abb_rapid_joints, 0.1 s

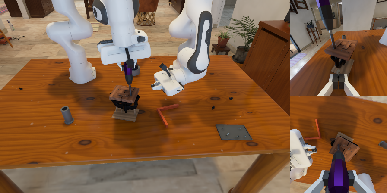R joints 16 -1 22 123 5 58 25, 473 -22 313, -4 5 -100, 19 -98 -6, 32. L joints 6 8 9 157 116 71 7, 416 105 161, 24 -95 -20, -97 -23 -11, 2. Camera 1118 3 669, -78 6 -63, 7 100 1
T_ROB_R: MoveAbsJ [15.7,-1.4,22.4,123.0,5.3,58.3,24.6], vmax, fine, tool0;
T_ROB_R: g_MoveTo 32.1;
T_ROB_L: MoveAbsJ [6.1,7.9,9.0,157.4,115.8,70.8,6.5], vmax, fine, tool0;
T_ROB_L: g_MoveTo 1.6;

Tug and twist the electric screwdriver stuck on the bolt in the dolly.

T_ROB_R: MoveAbsJ [15.6,-1.5,22.3,123.1,5.8,58.2,24.2], vmax, fine, tool0;
T_ROB_R: g_MoveTo 21.6;
T_ROB_L: MoveAbsJ [5.5,10.8,7.9,153.5,110.0,72.3,1.5], vmax, fine, tool0;
T_ROB_L: g_MoveTo 0.0;
